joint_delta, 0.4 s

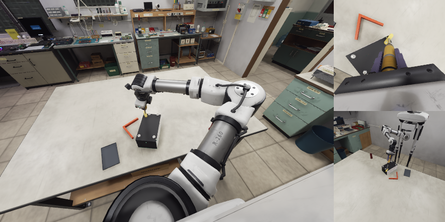R joints 65 106 -92 118 -97 67 -1, 757 -39 242, 40 0 -92, 78 -52 34, 30. Torso joints 681. Base. Head -17 47. Camera 247 -24 713, 66 -20 -73, -29 -96 0

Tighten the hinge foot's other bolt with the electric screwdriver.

R466516511445575559574471 E501500
